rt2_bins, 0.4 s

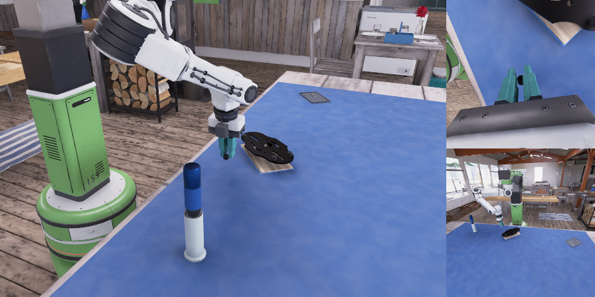R 582 -27 69, -1 13 -99, 100 3 -1, 15. Base. Camera 951 -876 557, -37 81 -46, 91 41 0

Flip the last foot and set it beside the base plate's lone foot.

0 137 199 144 205 131 142 221 128 128 128
